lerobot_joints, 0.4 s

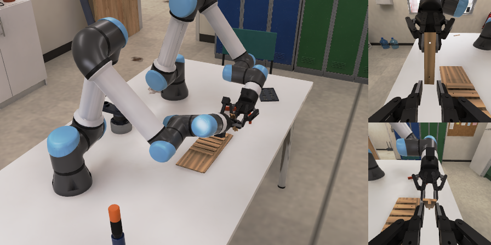R joints 5 20 118 149 25 -77, 552 -22 198, 1 91 -42, 100 0 1, 22. L joints 0 21 121 141 25 89, 553 69 145, 0 -90 -43, -100 0 1, 29. Camera 1014 -1300 1013, -40 76 -52, 89 45 -2
{"right_j1.pos": 5.4, "right_j2.pos": 19.5, "right_j3.pos": 117.6, "right_j4.pos": 149.4, "right_j5.pos": 25.4, "right_j6.pos": -76.8, "right_grip.pos": 25, "left_j1.pos": -0.2, "left_j2.pos": 21.1, "left_j3.pos": 121.1, "left_j4.pos": 141.2, "left_j5.pos": 25.1, "left_j6.pos": 89.2, "left_grip.pos": 34}

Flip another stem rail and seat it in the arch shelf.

{"right_j1.pos": 5.4, "right_j2.pos": 19.5, "right_j3.pos": 117.6, "right_j4.pos": 149.4, "right_j5.pos": 25.4, "right_j6.pos": -76.8, "right_grip.pos": 20, "left_j1.pos": 1.9, "left_j2.pos": 19.7, "left_j3.pos": 119.4, "left_j4.pos": 141.9, "left_j5.pos": 25.4, "left_j6.pos": 92.9, "left_grip.pos": 35}
